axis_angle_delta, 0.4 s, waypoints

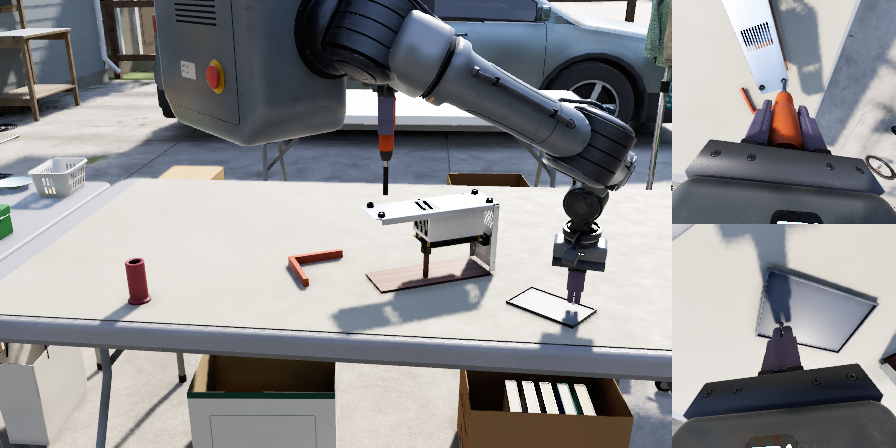R 551 -252 34, 9 6 -99, -55 84 0, 2. L 318 50 356, -1 0 -100, -70 -71 0, 35. Base. Camera -522 -924 642, 55 75 -36, 80 -60 -2

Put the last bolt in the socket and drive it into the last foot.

right position: 2.3 2.2 3.1; rotation: -0.22 0.22 0.95 26.4; gripper: 0.0
left position: 2.2 -1.7 1.2; rotation: -0.08 -0.79 -0.60 0.1; gripper: 2.5
base: 0.0 0.0 0.0
